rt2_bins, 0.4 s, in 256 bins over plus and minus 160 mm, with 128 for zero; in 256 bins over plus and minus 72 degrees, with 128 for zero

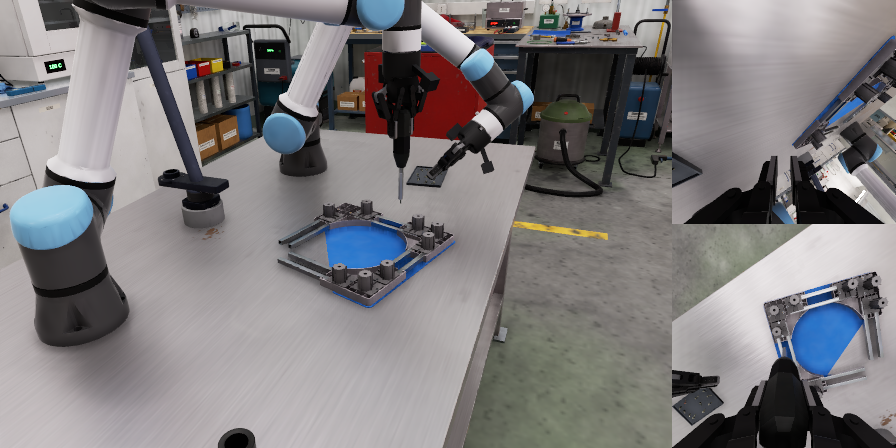R 478 98 1010, 0 1 -100, -52 -85 -1, 34. L 506 311 839, -60 -53 -60, 23 -83 50, 14. Camera 791 -895 1283, -39 81 -43, 91 41 -4

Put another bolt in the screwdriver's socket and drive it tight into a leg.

0 179 101 114 129 128 144 182 113 147 124 126 90 101 224
